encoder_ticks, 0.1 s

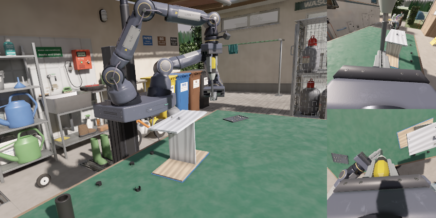R joints -38 45 1 70 -17 78 55, 469 70 373, 0 -1 -100, -18 -98 1, 33. L joints 54 61 44 114 52 29 29, 465 79 228, 34 -92 -19, -94 -35 0, 1. Torso joints 595. Base. Camera 929 -908 436, -61 76 -23, 79 61 -7
1614,2561,2064,2846,1852,2939,2674,33,2665,2747,2547,3344,2635,2383,2375,1,595,0,0,2048

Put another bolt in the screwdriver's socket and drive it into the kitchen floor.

1618,2560,2068,2845,1852,2940,2659,0,2665,2747,2547,3344,2635,2382,2375,0,595,0,0,2048
